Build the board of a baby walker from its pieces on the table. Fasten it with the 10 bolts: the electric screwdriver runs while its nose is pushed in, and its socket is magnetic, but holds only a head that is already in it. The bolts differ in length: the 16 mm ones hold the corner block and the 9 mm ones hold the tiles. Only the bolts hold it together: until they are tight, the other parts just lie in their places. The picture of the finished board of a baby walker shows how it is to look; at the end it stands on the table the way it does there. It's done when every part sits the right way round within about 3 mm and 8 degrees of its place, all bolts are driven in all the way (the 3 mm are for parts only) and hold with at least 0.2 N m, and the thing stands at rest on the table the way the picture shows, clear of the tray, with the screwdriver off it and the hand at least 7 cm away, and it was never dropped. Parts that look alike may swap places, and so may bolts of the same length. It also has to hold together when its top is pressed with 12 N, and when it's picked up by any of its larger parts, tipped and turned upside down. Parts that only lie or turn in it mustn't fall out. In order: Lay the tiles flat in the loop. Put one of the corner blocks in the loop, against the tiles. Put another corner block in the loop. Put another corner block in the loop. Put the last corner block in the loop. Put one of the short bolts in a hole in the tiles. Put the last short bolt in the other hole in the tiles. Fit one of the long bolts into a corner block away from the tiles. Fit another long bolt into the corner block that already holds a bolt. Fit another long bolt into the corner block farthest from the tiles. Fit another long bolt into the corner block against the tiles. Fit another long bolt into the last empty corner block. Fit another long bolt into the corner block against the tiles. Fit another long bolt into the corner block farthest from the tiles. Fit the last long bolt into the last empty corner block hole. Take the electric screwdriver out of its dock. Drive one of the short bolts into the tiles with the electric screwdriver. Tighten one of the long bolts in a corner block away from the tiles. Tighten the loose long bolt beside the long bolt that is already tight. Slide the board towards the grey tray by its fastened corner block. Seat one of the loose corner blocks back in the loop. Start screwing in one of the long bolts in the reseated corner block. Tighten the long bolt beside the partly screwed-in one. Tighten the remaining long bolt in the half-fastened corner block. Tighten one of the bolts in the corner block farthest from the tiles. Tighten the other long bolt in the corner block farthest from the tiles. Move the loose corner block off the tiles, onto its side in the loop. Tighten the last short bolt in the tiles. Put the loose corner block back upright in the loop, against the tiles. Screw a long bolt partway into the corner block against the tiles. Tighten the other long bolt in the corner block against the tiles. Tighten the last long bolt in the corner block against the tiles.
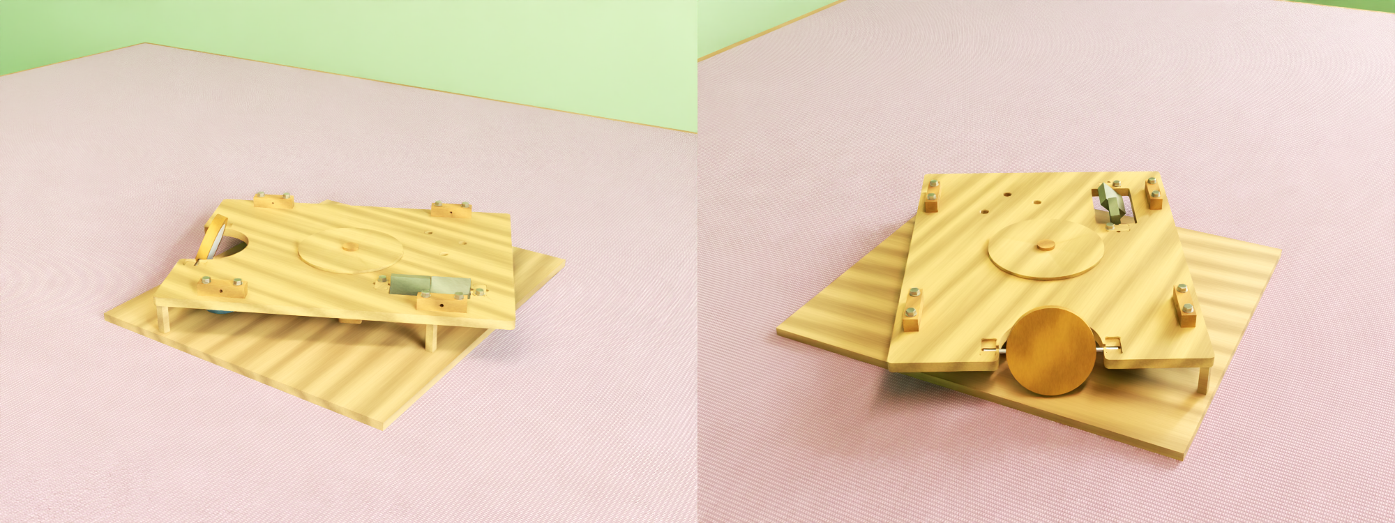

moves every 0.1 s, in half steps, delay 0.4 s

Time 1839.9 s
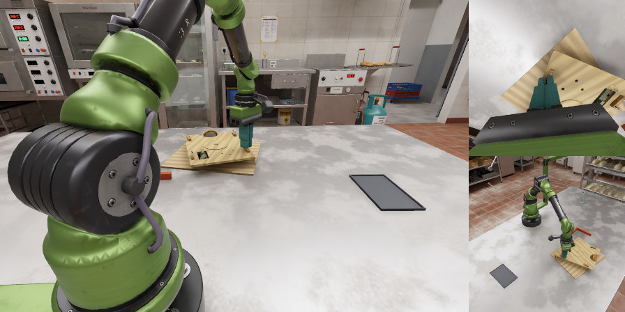C526 R503571407501600500432501426005e485475342

hold
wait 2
R498528493
R498530493
hold
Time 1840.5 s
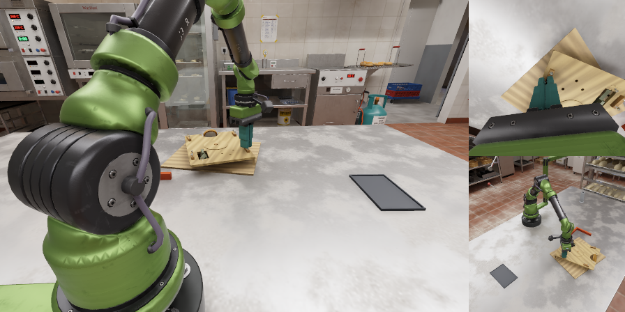C526 R503571407501600501432501426005e485475342

R498532493
hold
hold
hold
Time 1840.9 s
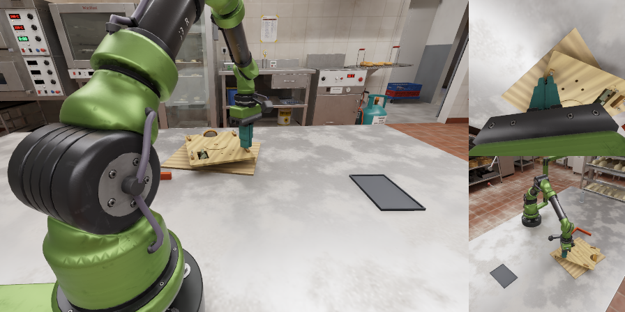C526 R503571407501600501432501426005e485475341

hold
hold
R498532493497502503500
R498532493497512503500
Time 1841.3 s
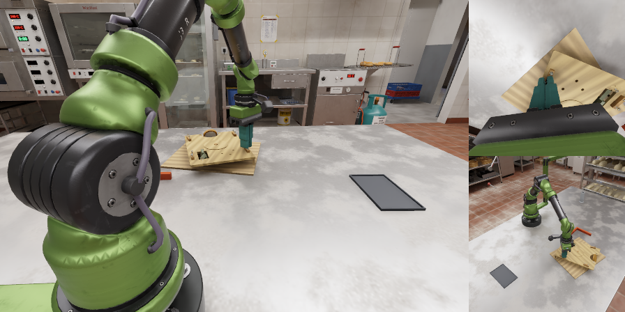C526 R503571407501600501432502426005e485475341

R498532493499524501500
R498532493499530501500
R498532493496532502500
R497530492496530502500
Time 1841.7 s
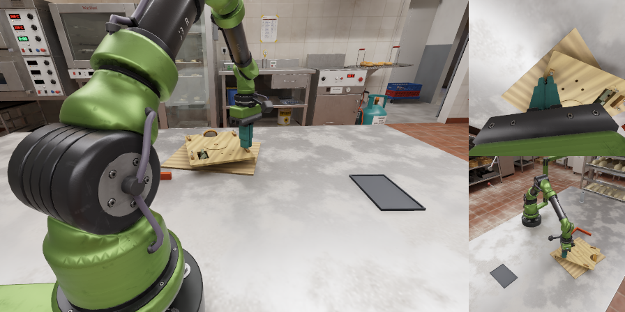C526 R503571407501600501432501426005e485475341

R497530492497530500500
R497530492497530500500
R497530492496530502500
R497530492497530503500
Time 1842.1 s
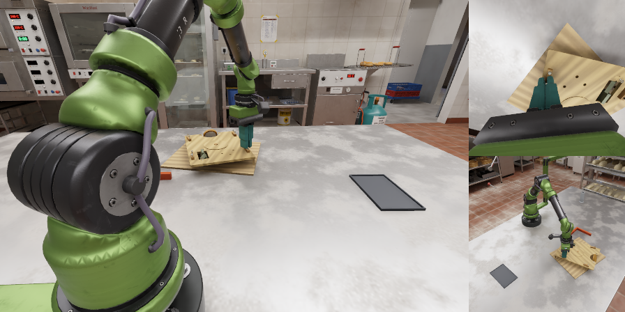C526 R503571407500600502422501438005e484474342

R497530492496530502500
R497530492496530502500
R498530493496530502500
R498530493497530500500
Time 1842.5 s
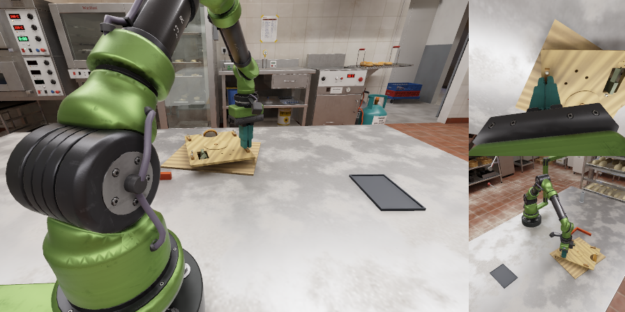C526 R503571407501600501409501458005e482474342

R498530493497530500500
R498532493497530500500
R498532493497530503500
R498532493497530503500
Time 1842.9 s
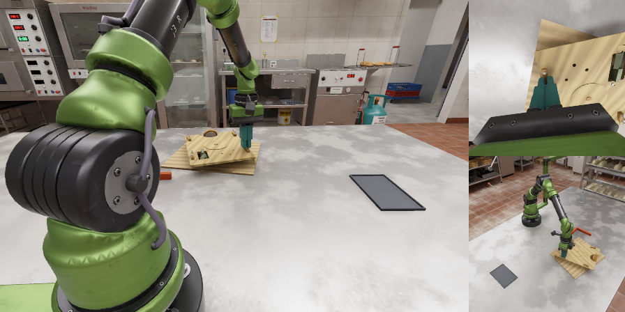C526 R503571407500600501403501478005e481474343

R498532493497532500500
R498532493497532500500
R498532493497530500500
R498532493496530502500
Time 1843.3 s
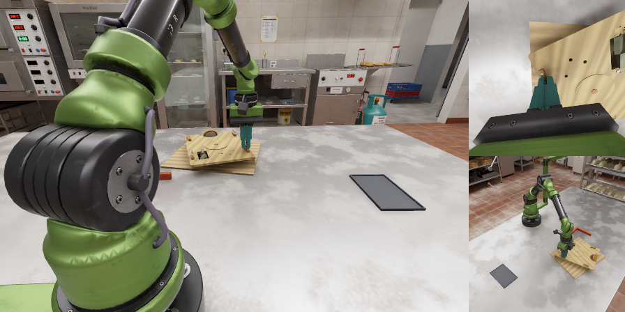C526 R503571407500600502400500498005e479474343

R498532493496528502500
R498532493496518502500
R498532493497508500500
hold
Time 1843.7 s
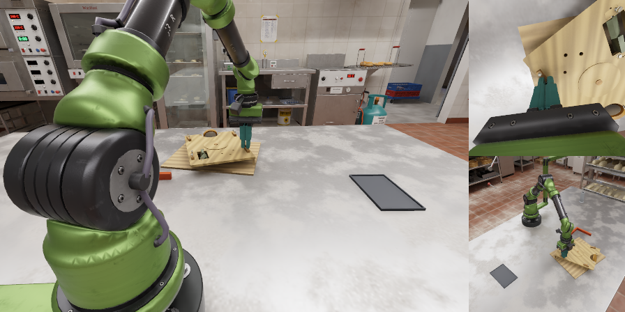C526 R503571407501600502402500519005e478474344

hold
hold
R498530493
R498526493
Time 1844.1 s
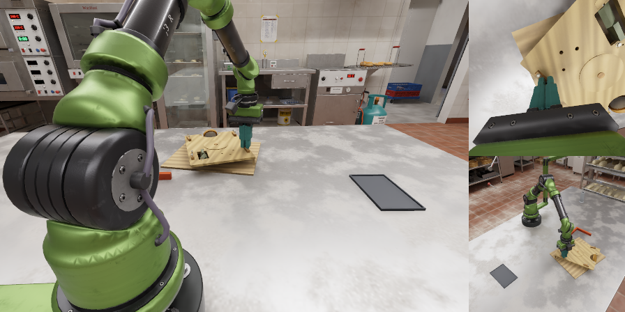C526 R503571407501600501405500531005e477475344

R498522496
R498518496
R498514496
R499510499
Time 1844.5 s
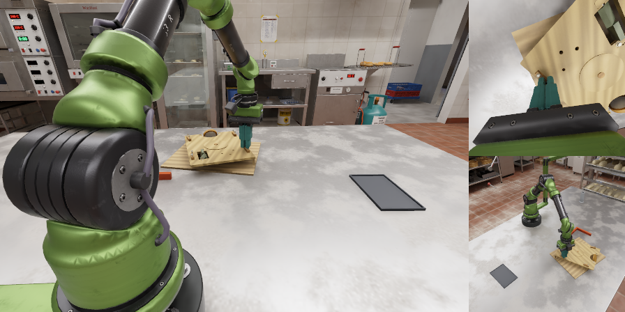C526 R503571407501600501405500531005e477475344

R499506499
R499502499
R500500500
hold
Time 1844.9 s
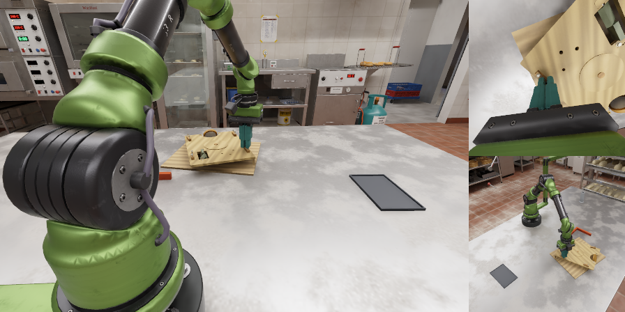C526 R503571407501600501405500531005e477475344

hold
hold
hold
hold
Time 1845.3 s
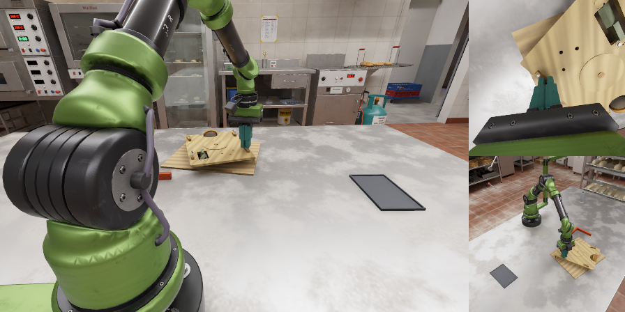C526 R503571407501600501405501531005e477475344

hold
hold
R500500500499502501515
R500500500499502501506
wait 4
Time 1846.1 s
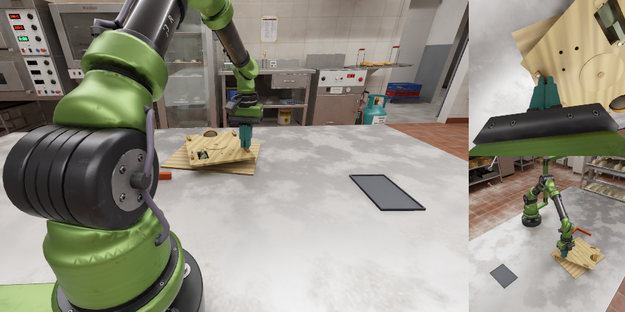C526 R503571407500600501405500532005e477475344

hold
hold
hold
hold
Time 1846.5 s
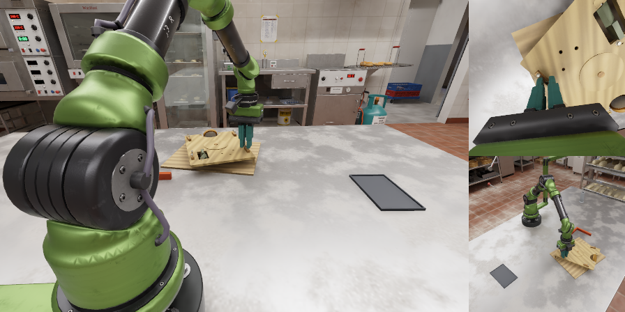C526 R503571407500600500405500532011e477475345

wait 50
R500500500500500500509
R500498500
R499496501500498500500
R499494501500496500500
R499494499500490500500
R500494497500482500500
R503496494500474500500
R503498494500470500500
R503500494500464500500
R503500494500462500500
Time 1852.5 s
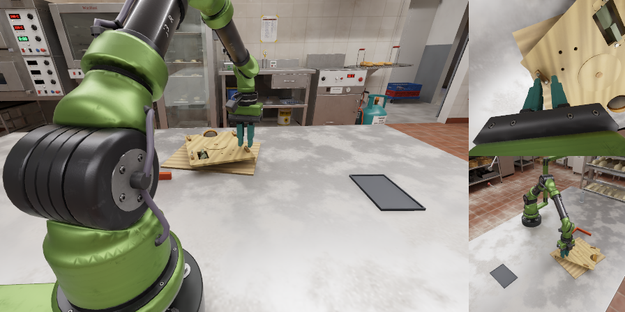C526 R503570407500600500404500529020e477475344

R504500493500462500500
R501500493500466500500
R503500494500470500500
R501500496500476500500
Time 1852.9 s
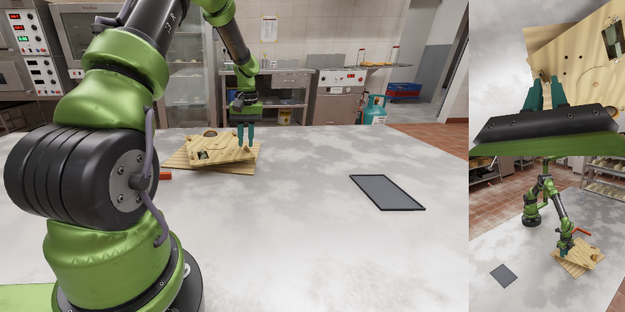C526 R503569406500600500400500507020e479474343

R501500499500482500500
hold
hold
R500500500500500500500
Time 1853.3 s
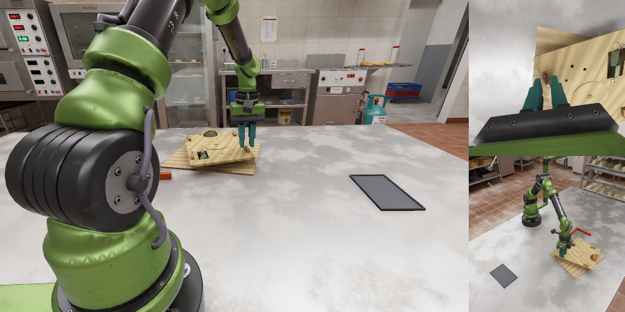C526 R504569405500600500402500482020e481473341

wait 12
R500502500
R500504500
R499508499
R499510499
R500510500
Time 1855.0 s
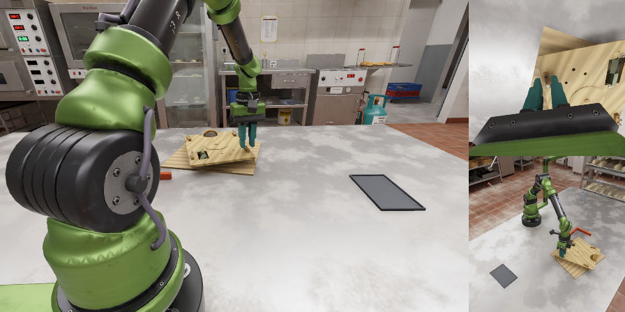C526 R504569404500600500404500473020e481473341

R500510500
R501508499
hold
R500502500
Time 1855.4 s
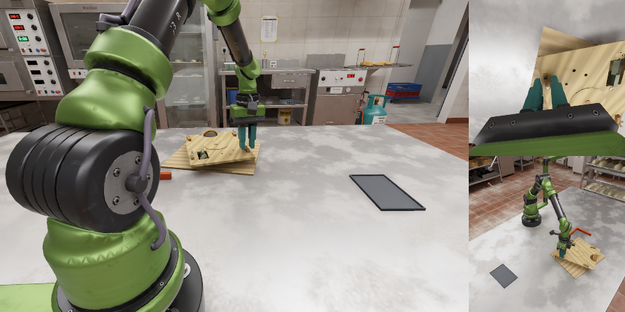C526 R504571404500600500404500473020e481473341

hold
hold
hold
hold
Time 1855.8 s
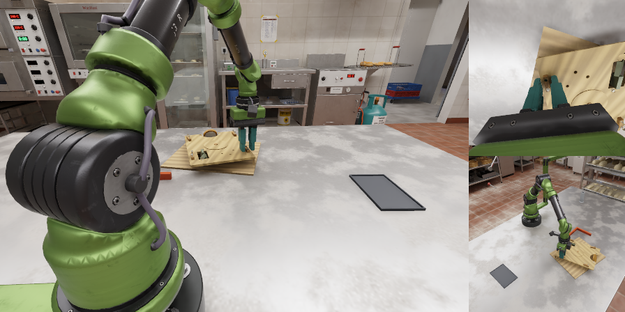C526 R504572404500600500404500474020e482474342

R501500501500500500480
hold
hold
hold
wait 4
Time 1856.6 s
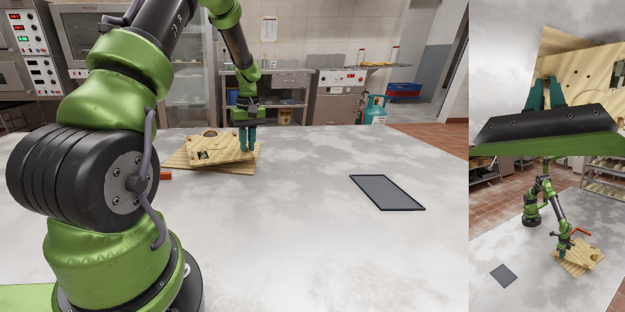C526 R504573404500600500404500474010e482474342

hold
hold
hold
hold
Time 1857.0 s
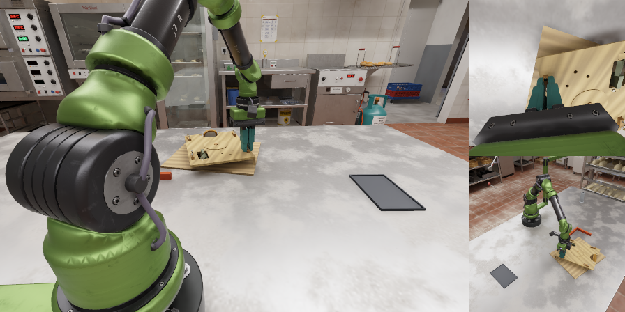C526 R504573404500600500403500474009e482474342

hold
R501500499
R506498497
R513498495
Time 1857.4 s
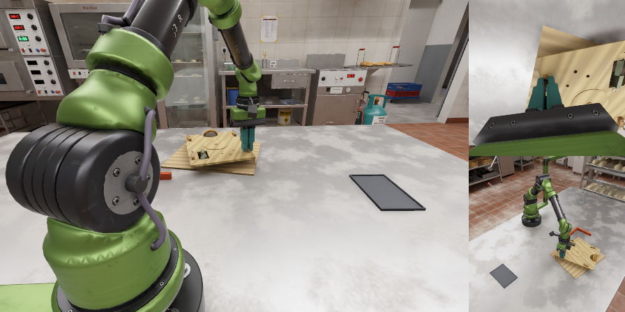C526 R504572404500600500403500474008e482474342

R521498495
R527498494
R532498494
R536498493
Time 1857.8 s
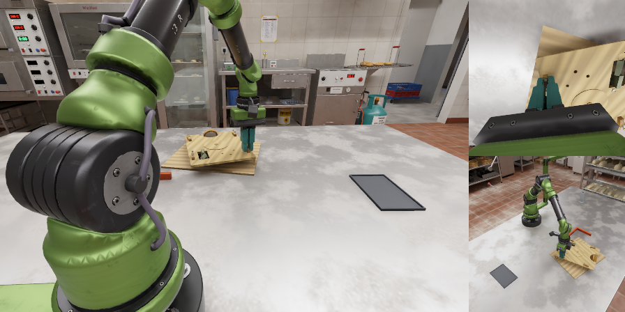C526 R505572404500600500404500474009e482474342

R536498493
R534498490
R533498487
R530498484
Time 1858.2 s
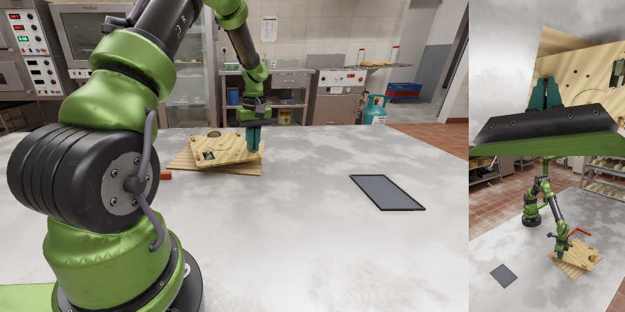C526 R509572403499600500404499473009e484475342

R530498482
R526500478
R522500476
R521500471
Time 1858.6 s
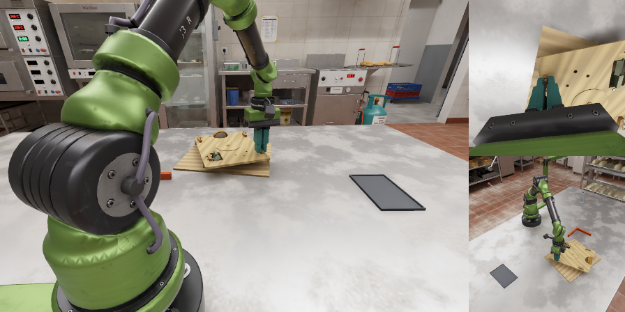C526 R515572402499600500404500473009e487475341

R521498468
R517498469
R513500471
R508500470
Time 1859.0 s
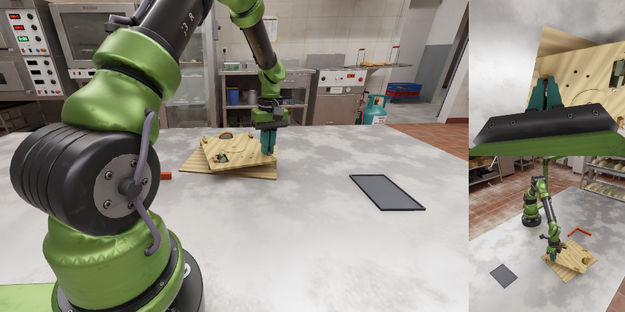C526 R520572397500600500403500474009e488474339

R507500469
R506500470
R503500476
R502502483
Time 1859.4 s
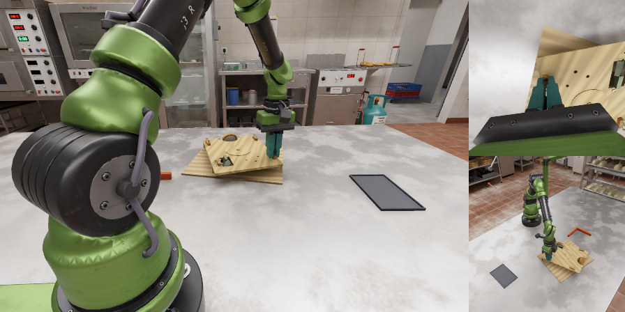C526 R523572392500600501403500475009e490472336

R501502490
R501502493
R500502494
hold
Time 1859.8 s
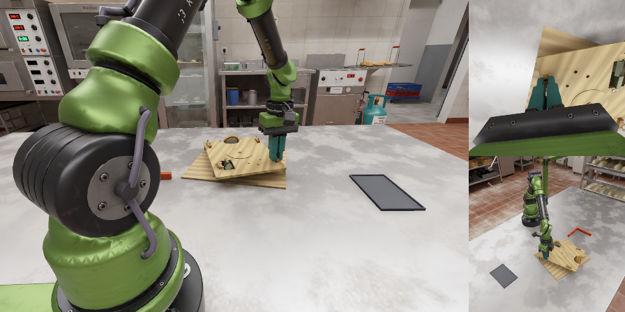C526 R524572387500600501403500475009e490470333

hold
hold
R501502499499496499515
R501502499499496499511
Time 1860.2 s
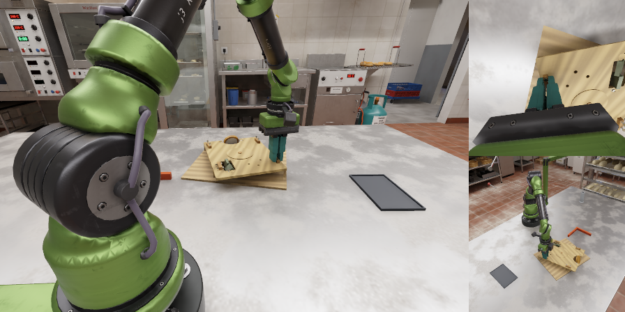C526 R524572386500600501403500475009e490469333

hold
hold
hold
hold
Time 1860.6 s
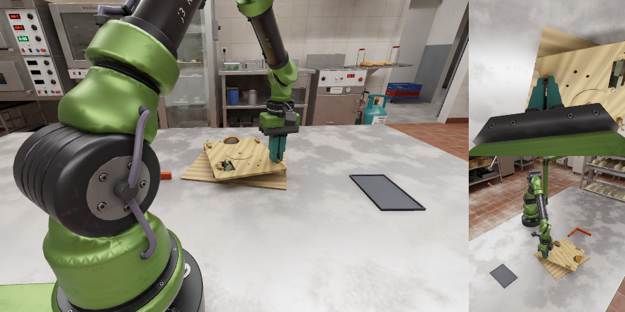C526 R524572386499600500403499475009e490469333

hold
hold
hold
hold
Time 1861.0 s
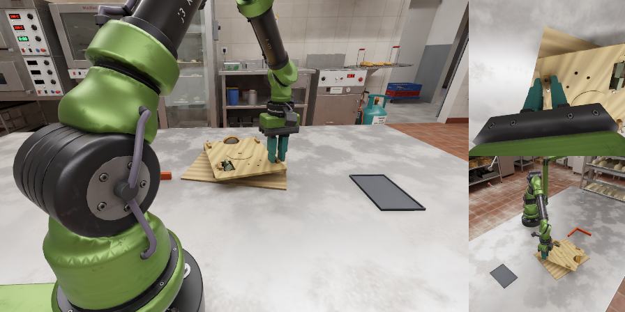C526 R524573385500600500404500473020e490469333

R500498500
R500496497
R500490497
R500486500
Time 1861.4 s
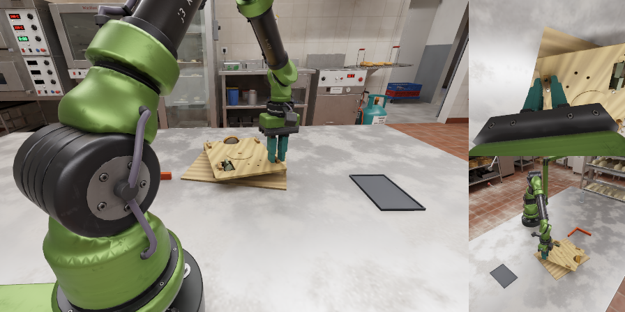C526 R524573385500600500404500473020e490469333

R500482500
R500480500
R501480501
R501486501
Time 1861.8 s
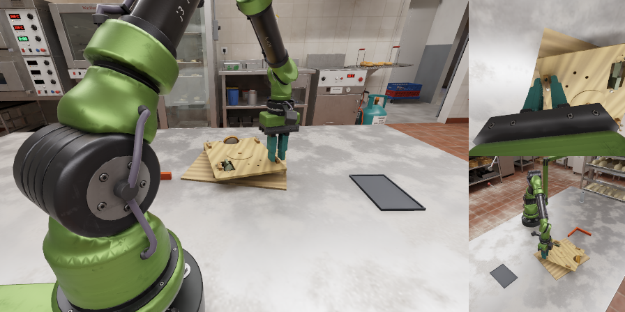C526 R524571385500600500404500473020e489469332

R500492500
hold
hold
hold
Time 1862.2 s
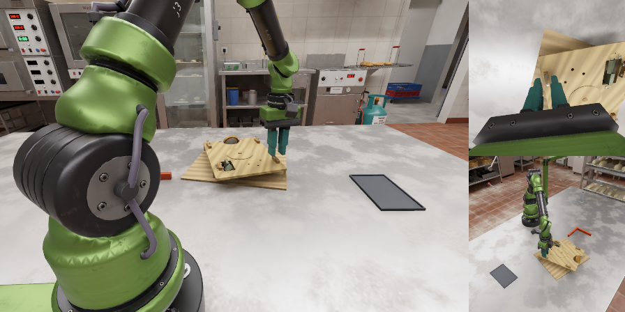C526 R524567385500600500404500473020e489467331

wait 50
R499498501
R496494504
R491486510500500500512
R478478518
R463474529
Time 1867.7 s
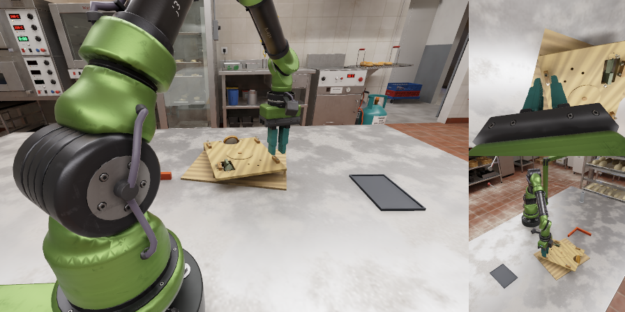C526 R524567385500600500404500473020e488467330

R448474539500502500500
R437476545
R431482546
R430490544
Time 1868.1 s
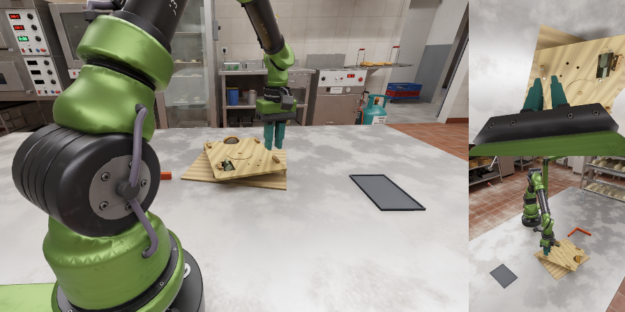C526 R520563388500600500404500473026e487466330

R428500543
R427504542
R424508539
R422510535
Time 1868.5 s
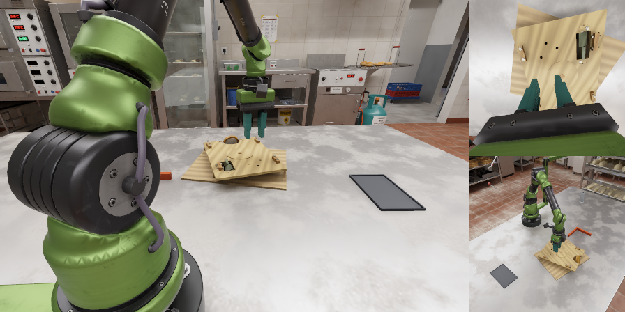C526 R509559396500600500403500474032e481466333

R419516532
R423522528
R432526522
R448526515500502500500
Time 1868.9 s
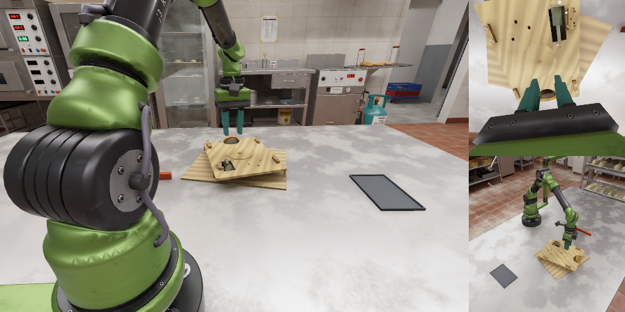C526 R491560406500600500403500474032e476468337

R468520511
R483514506
hold
hold
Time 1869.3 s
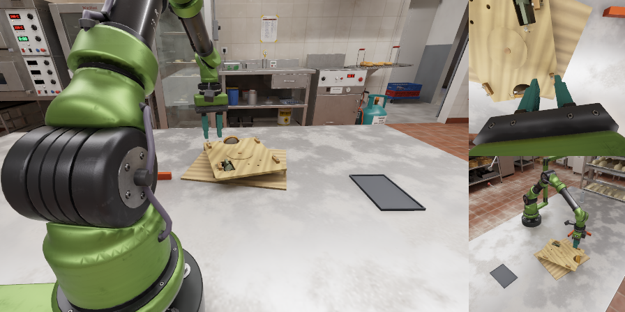C526 R476564411500600499403500474032e470471342

hold
hold
hold
hold
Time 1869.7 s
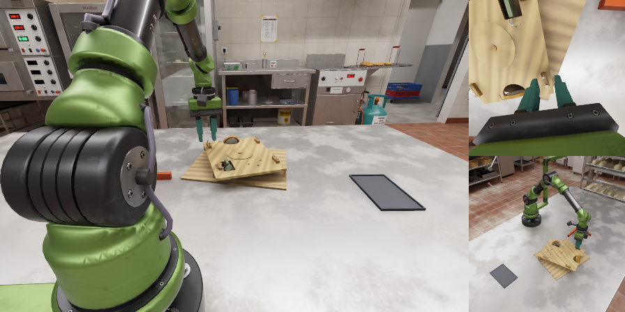C526 R472567412500600499403500475032e468473344

R500500500
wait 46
R500500500500500500492
R500502500500496500500
R501504501500488500500
R501508501500484500500
R502508504501482501500
R503510503500486500500
R503510503500492500500
R500510500
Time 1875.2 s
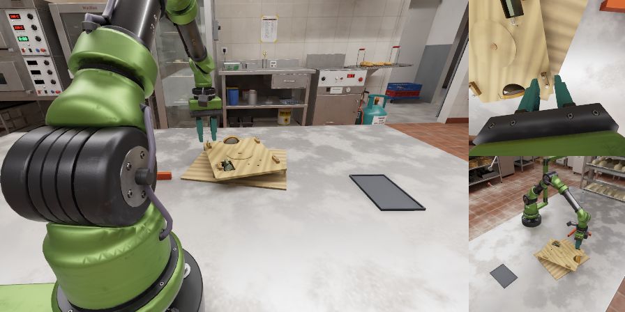C526 R472567412500600500404500473031e468473344

R500510500
R500510500
R500510500
R500508500
